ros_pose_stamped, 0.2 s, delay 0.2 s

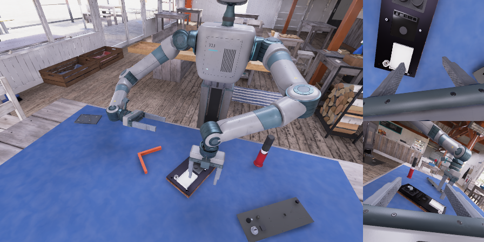R 496 -229 183, 0 100 -1, 97 0 26, 115. L 660 44 77, -1 0 -100, -1 100 0, 98. Base. Camera 1121 57 726, -77 -20 -61, -29 96 4
right_pose: {position: {x: 0.4955, y: -0.2288, z: 0.1831}, orientation: {x: -0.434, y: -0.562, z: -0.559, w: 0.429}}
right_gripper: {position: 0.1155}
left_pose: {position: {x: 0.6600, y: 0.0440, z: 0.0772}, orientation: {x: 0.006, y: -1.000, z: 0.001, w: 0.003}}
left_gripper: {position: 0.0985}
base: {forward: 0.0000, left: 0.0000, turn_left: 0.000}

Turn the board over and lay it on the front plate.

right_pose: {position: {x: 0.4955, y: -0.2289, z: 0.1831}, orientation: {x: -0.434, y: -0.562, z: -0.559, w: 0.429}}
left_pose: {position: {x: 0.6753, y: 0.1421, z: 0.0766}, orientation: {x: 0.318, y: -0.948, z: -0.007, w: 0.022}}
left_gripper: {position: 0.1261}
base: {forward: 0.0001, left: 0.0000, turn_left: 0.000}
